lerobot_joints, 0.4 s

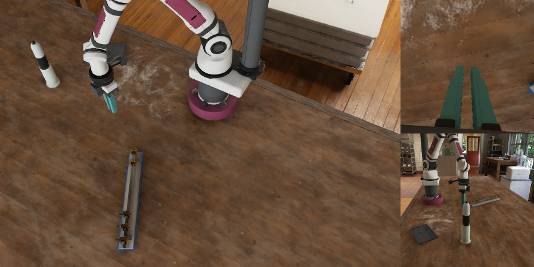R joints 49 29 121 -7 34 -41, 225 -250 824, 1 1 -100, 29 96 1, 10. Camera 763 382 1848, -48 -27 -84, -49 87 -1
{"j1.pos": 48.6, "j2.pos": 29.5, "j3.pos": 121.4, "j4.pos": -7.1, "j5.pos": 33.7, "j6.pos": -41.4, "grip.pos": 13}

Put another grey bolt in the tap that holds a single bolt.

{"j1.pos": 63.8, "j2.pos": 31.3, "j3.pos": 119.0, "j4.pos": -8.6, "j5.pos": 34.4, "j6.pos": -67.8, "grip.pos": 13}
